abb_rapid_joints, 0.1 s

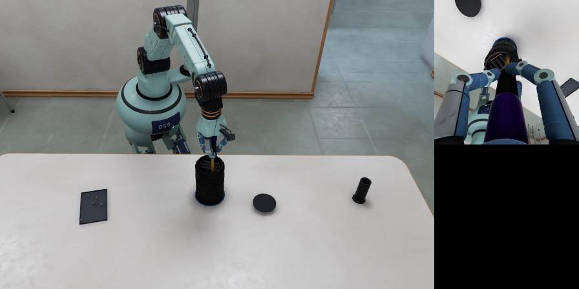R joints 9 28 66 3 77 103, 557 -78 261, -1 2 -100, -37 -93 -2, 23, tips 0 -19 145, 20 -5 143, 1 19 141. Torso joints 205. Base. Camera 1341 -573 1109, -62 41 -66, 54 84 1
MoveAbsJ [8.7,28.0,66.1,2.9,76.6,102.5], vmax, fine, tool0;
g_MoveTo 23.1;
Set_thumb [0.0,-18.9,144.7];
Set_index [19.9,-4.6,143.0];
Set_middle [0.5,19.3,141.0];
Set_torso [205.0];
Set_base [0.0,0.0,0.0];

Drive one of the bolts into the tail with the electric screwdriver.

MoveAbsJ [8.5,29.2,66.6,2.3,75.8,102.9], vmax, fine, tool0;
g_MoveTo 22.1;
Set_thumb [0.0,11.3,126.3];
Set_index [-20.4,-12.3,114.1];
Set_middle [19.8,-11.6,116.2];
Set_base [0.0,0.1,0.0];
